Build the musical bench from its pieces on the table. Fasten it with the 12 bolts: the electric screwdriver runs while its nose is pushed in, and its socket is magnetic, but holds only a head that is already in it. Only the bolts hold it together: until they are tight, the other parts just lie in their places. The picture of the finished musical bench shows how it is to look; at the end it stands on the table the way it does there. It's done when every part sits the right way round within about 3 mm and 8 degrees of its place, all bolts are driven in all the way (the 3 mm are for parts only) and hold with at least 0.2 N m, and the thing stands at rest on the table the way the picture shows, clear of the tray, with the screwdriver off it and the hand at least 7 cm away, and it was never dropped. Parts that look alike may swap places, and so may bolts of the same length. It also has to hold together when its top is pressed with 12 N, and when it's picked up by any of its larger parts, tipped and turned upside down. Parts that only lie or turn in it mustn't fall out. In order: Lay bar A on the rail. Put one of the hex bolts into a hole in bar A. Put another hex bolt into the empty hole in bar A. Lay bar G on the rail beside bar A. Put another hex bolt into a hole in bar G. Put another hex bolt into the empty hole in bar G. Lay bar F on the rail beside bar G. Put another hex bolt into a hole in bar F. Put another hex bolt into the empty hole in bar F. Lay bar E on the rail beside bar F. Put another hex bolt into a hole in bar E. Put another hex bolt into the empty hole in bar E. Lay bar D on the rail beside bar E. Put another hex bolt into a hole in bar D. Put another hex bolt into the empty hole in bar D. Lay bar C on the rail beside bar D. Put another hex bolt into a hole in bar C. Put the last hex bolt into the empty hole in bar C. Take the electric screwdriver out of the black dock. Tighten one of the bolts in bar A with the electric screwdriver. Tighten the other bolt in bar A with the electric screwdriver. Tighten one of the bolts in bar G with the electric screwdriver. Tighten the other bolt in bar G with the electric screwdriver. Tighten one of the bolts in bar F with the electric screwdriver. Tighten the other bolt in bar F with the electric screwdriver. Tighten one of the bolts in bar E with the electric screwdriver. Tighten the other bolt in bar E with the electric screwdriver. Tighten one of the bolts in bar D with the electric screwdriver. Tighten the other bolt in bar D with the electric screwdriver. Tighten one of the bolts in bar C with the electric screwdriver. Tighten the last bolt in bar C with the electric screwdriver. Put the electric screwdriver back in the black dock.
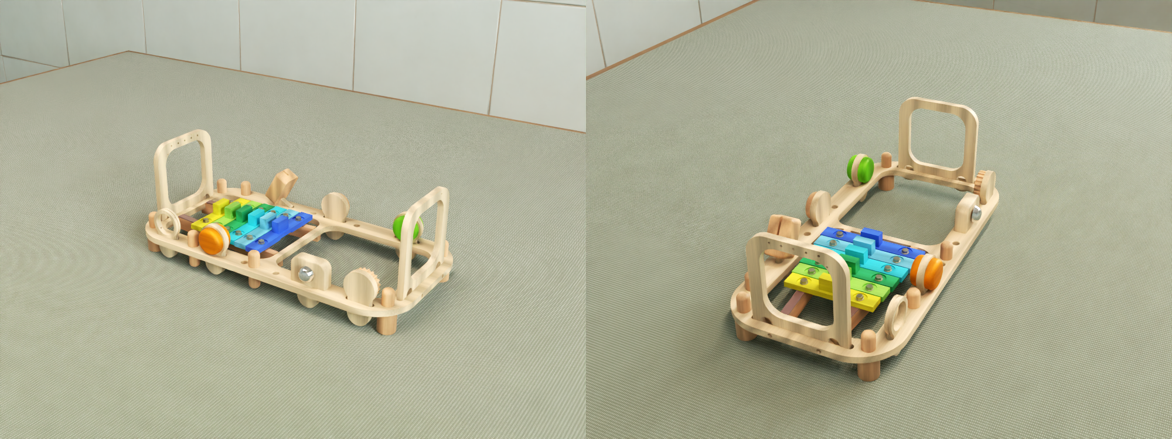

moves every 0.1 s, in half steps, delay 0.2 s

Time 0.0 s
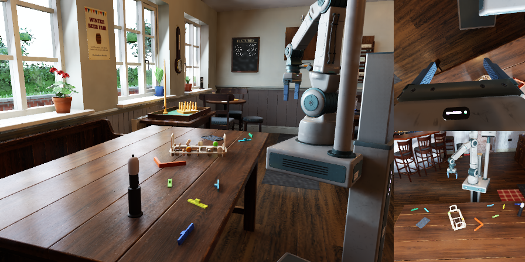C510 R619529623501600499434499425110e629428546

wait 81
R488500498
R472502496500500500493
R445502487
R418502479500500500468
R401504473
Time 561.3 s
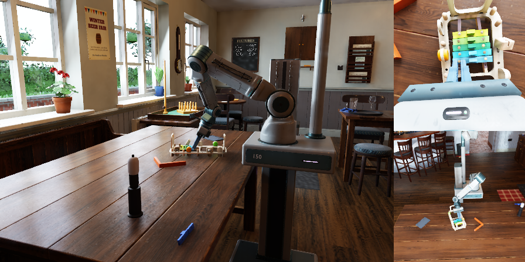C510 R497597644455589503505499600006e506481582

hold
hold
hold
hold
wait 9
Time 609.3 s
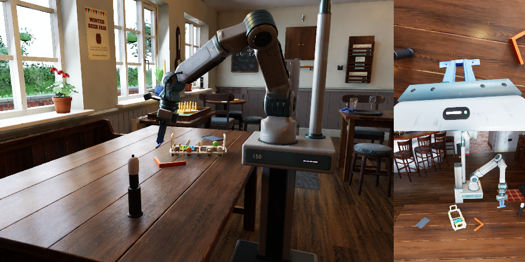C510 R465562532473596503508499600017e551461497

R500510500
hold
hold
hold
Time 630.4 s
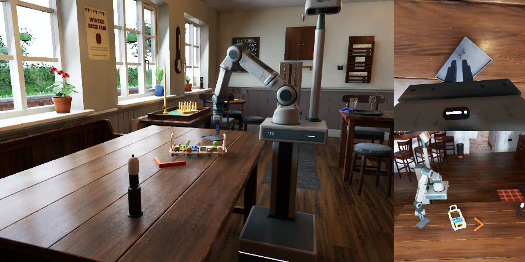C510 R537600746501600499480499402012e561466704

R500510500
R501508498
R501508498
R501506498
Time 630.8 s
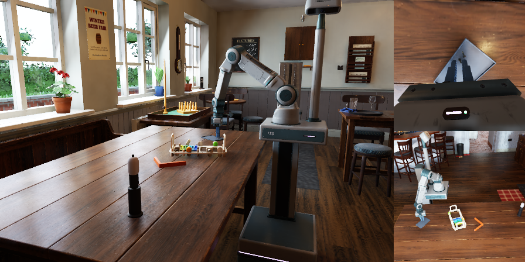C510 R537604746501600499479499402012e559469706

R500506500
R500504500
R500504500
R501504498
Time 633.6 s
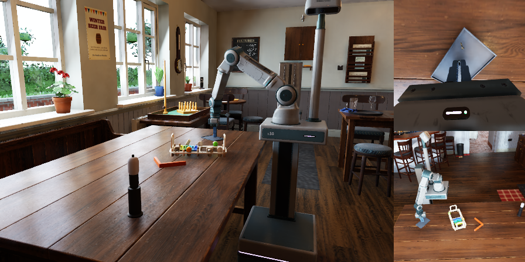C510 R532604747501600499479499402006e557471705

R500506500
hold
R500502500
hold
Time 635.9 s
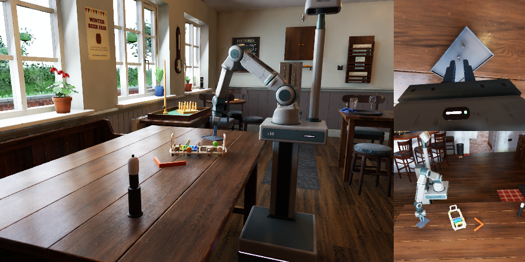C510 R531600746488599500489499401015e566465711

R494490500499486519500
R496498500499492513500
R496502499499496508500
hold
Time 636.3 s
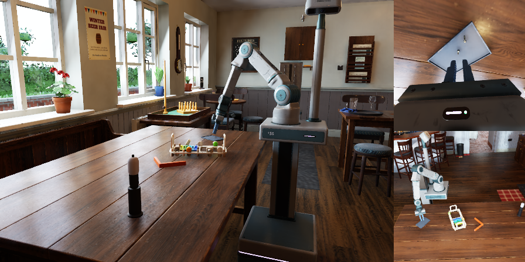C510 R530597746470595498503499400014e583462726

hold
hold
hold
hold
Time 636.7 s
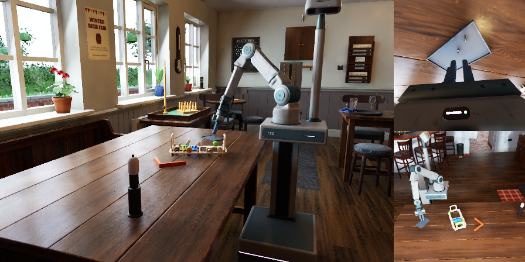C510 R529598746467594497505499400014e587463730

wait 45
Re506502507
Re513504511
Re516506515
hold
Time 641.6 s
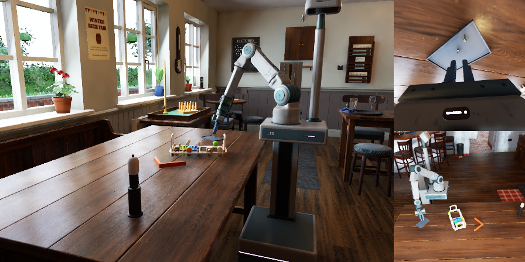C510 R529598746467594497505499400014e588463732

Re513504511
R500500500
Re514506514
hold
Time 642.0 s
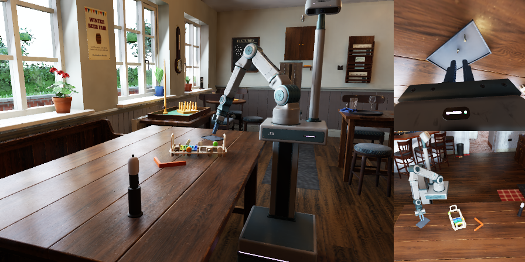C510 R529598746467594497505499400014e590464733

Re514506514
hold
Re515506512
Re516508515
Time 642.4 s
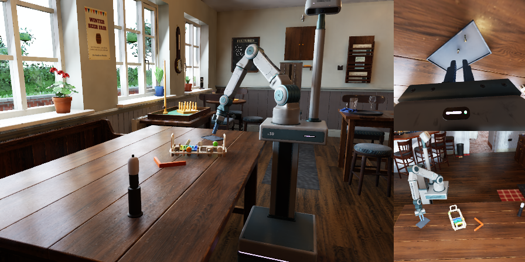C510 R529598746467594497505499400014e593465736

Re516508515
Re516508515
Re517510517
R500500500e521512519
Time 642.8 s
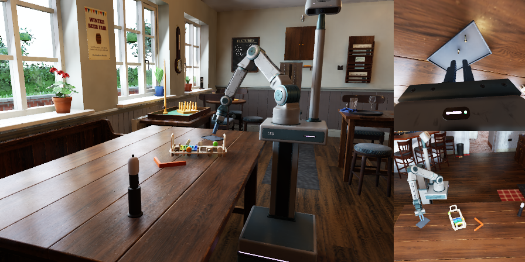C510 R529598746467594497505499400014e596467739

R502502501501500503500
R504504500499502508500
R504504500500506517500
R507508498500512528500
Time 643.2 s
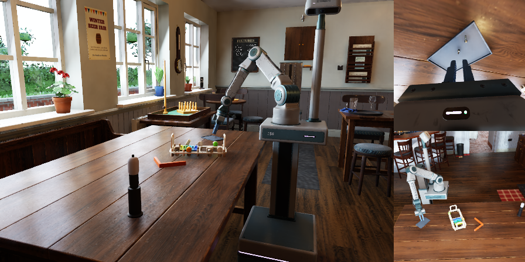C510 R530598746466594498505500400014e599468741

R505506498500514534500e458490471
R506504500501516537500
R507504505503516537500
R507506505503516537500
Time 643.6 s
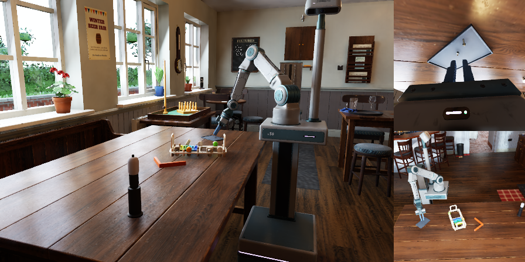C510 R531599746444583502495499400014e592466737

R505504504504514534500
R506504502505512526500
R504506501504508519500
R502506501501504513500
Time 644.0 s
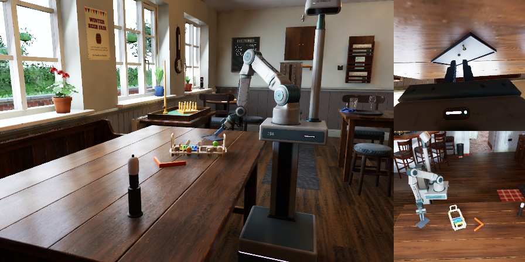C510 R532600747428569510486499401014e591472740

R500504500502502507500
R499506497
R499510497
R500510500
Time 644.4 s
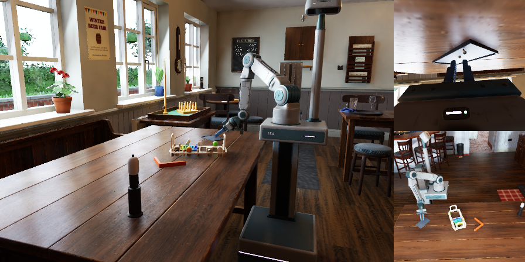C510 R532601747423563513483499401014e590477744

R499506502
R498506499
R498506499
R500506500
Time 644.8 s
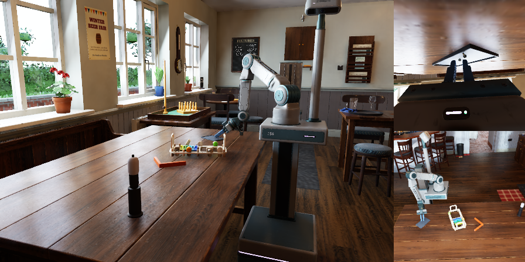C510 R532603747423563513483500401014e589479745

R500502500500500500496
hold
R500502500500500500497
hold
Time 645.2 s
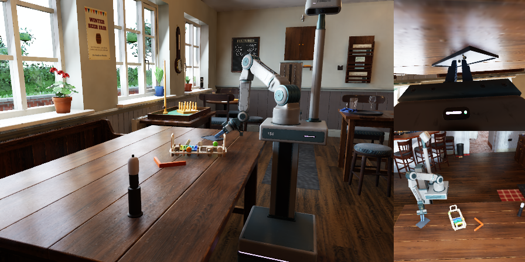C510 R532603747423563513483499401010e589479745

R500502500500500500497
hold
hold
hold
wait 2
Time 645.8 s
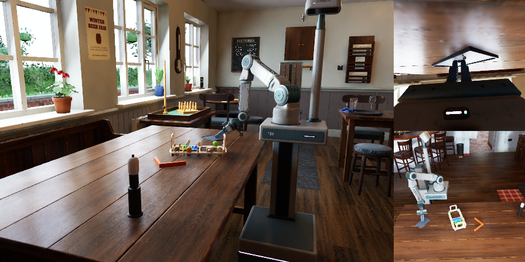C510 R532603747423562513483500401006e589479745

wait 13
R500490500500500496500
R498478499498500489500
R493466491494500472500e499428448
R490460481490500453500
R486458469490500443500
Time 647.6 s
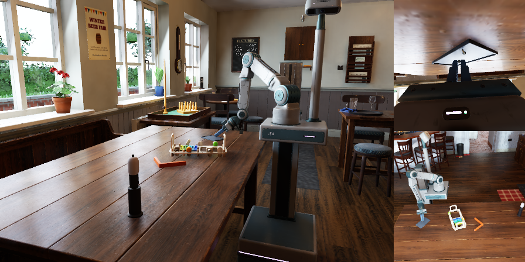C510 R532601747427567512483499401006e589476743

R484460459490500438500
R480466452490502438500
R478470446489506440500
R474474441487522446500
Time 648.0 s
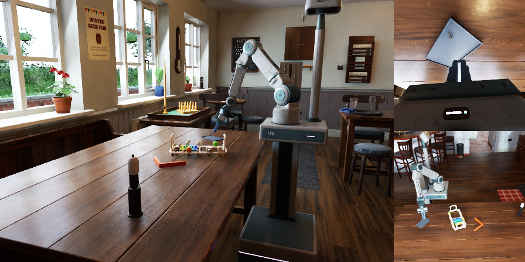C510 R529593740460591506482499402006e588458726

R473480442488538454500
R474486439488550470500
R479488438492556482500
R483488440497560492500
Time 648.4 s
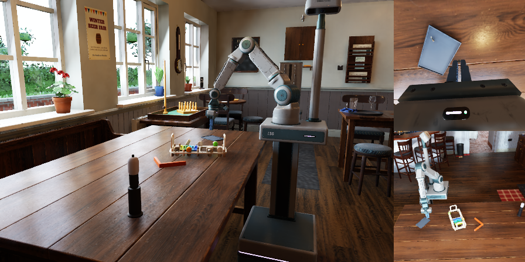C510 R523588726497600500458499409006e577457714

R484490442499560497500
R484490447500562500500
R485488449500562500500
R487492450500562500500
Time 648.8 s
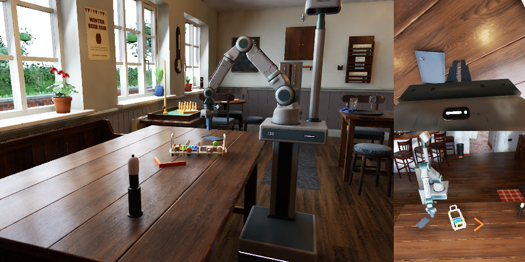C510 R520585714501600499423500437006e572455702

R489496451499562502500e491496458
R488498453499562502500
R488496453498562499500
R488496453494560500500
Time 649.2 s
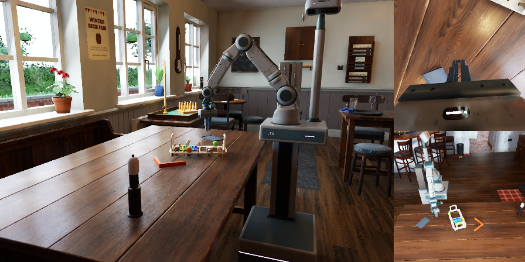C510 R517584705500600499404499472006e570453694

R487498456491560501500
R488498459487560501500
R489498457483560504500
R489500457482558508500e506494507
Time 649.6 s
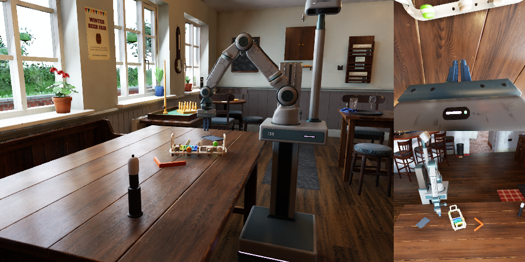C510 R515583695498600494401499517006e568453687

R488500454481558510500
R485500456480558512500
R485500456482558512500
R488500454485558516500
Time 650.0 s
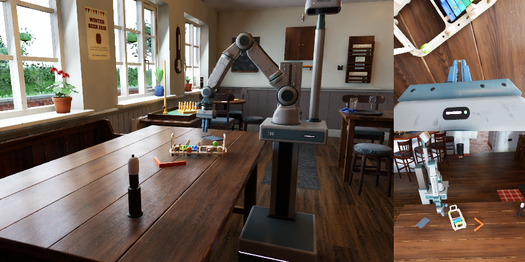C510 R512583685488598484418499558006e569452687

R487504450487558516500
R488506448489558517500
R486508447492558516500
R483510444494556515500e484514498
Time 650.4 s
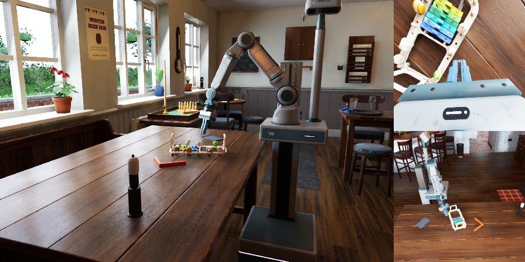C510 R509584674467593484455500589006e571451689

R481514443498554512500e473518477
R482520448499544508500
R485528462500536504500
R489526479499524502500
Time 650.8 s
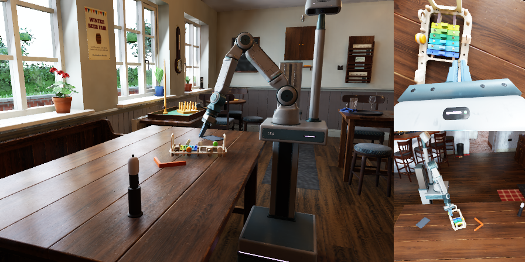C510 R505587663455589497493500600006e566455685

R493520491500514500500
hold
hold
R500500500
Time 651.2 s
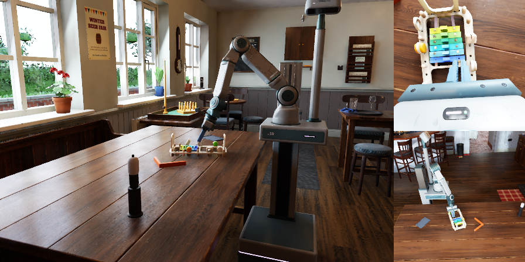C510 R503592660455589503505500600006e561459682

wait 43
R498502499
R496504500
R493510502
R491514501500502500500
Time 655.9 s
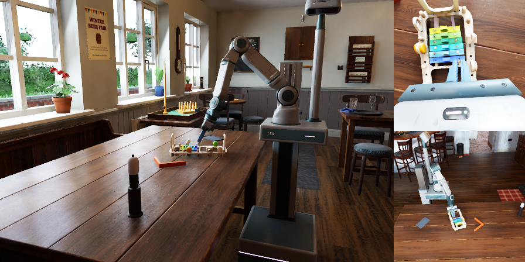C510 R503592660455589503505500600006e561459682

R491514501
R496510500
R500508500
R500506500
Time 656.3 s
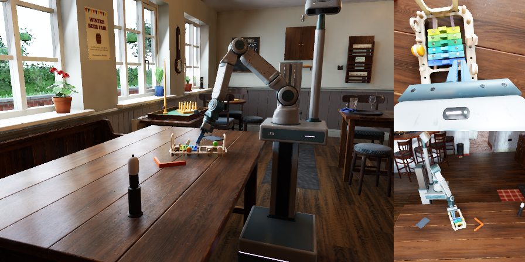C510 R502594660455589503506500600006e558461683

R500506500
R500506500
R502506501
R501504498
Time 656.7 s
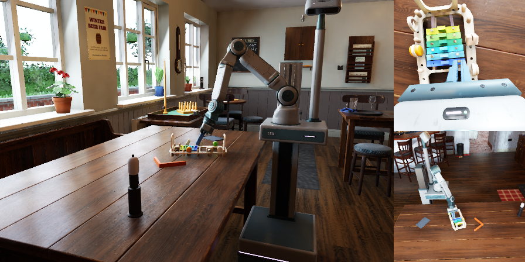C510 R501596660455589503506500600006e557463684

R501504498
R501502496
hold
R499502502
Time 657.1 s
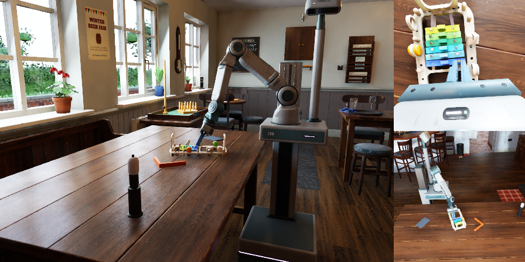C510 R502597660455589503506500600006e556464684

hold
R497500501
hold
R500500496
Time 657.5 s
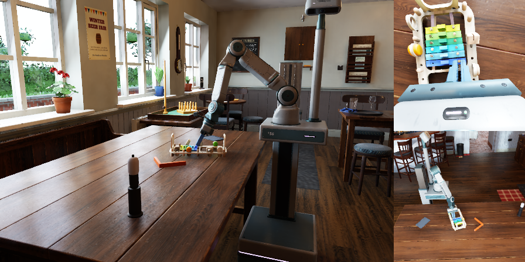C510 R502597660455589503506500600006e556464684

R501500496
R503500499
hold
R499500502
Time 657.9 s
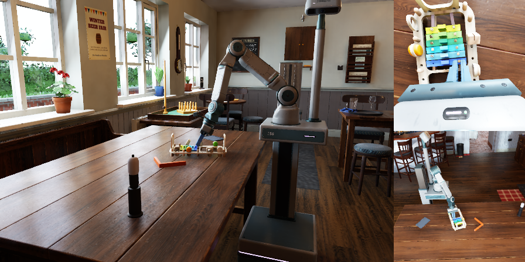C510 R501597659455589503506500600006e556464684

R497502501
R497504501
R497502501
hold
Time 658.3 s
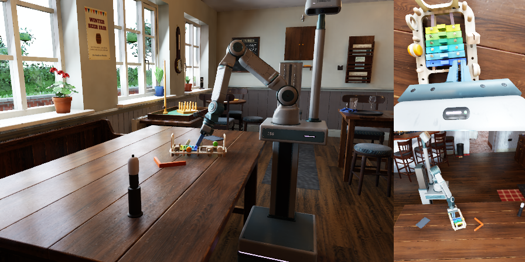C510 R501597660455589503506500600006e556464684

hold
hold
hold
hold
hold
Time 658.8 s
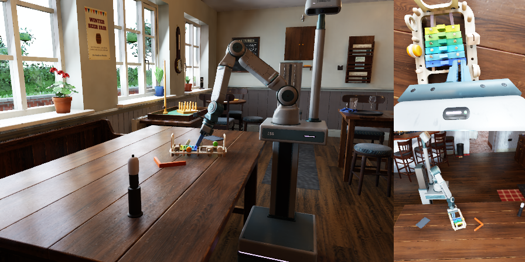C510 R501598660455589503506500600006e556464684

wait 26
R501502498
hold
R498502499
R498502499500500500505
R500500500
